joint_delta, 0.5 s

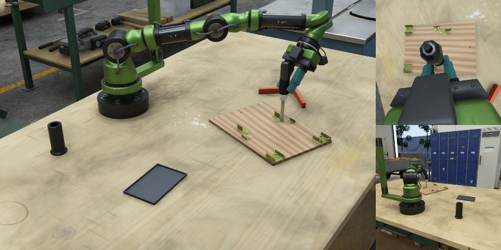R joints -34 74 -4 18 -91 154 63, 487 199 884, -14 -62 -77, -98 22 0, 28. Camera 1064 -1059 1503, -53 70 -48, 80 59 -2

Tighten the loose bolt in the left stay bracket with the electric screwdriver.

R640285735891699085920472
